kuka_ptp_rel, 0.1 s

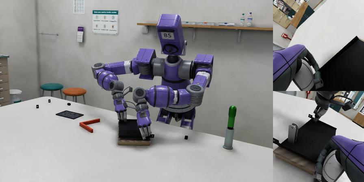R joints 85 77 -69 132 58 -44 41, 429 -176 792, -7 21 -98, 91 42 3, 0, tips 18 39 107, 19 51 108, 6 45 63, -10 43 56. L joints 107 5 -83 74 33 -102 84, 608 4 794, -7 21 -98, -91 -41 -3, 0, tips 17 -39 106, 19 -51 109, 6 -45 62, -10 -43 55. Torso joints 311. Base. Camera 1789 388 1324, -91 -34 -23, -36 93 4

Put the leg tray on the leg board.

L: PTP_REL {A1 -0.06, A2 0.11, A3 0.01, A4 0.34, A5 -0.02, A6 -0.18, A7 0.14}
L: GRIP(0.4)
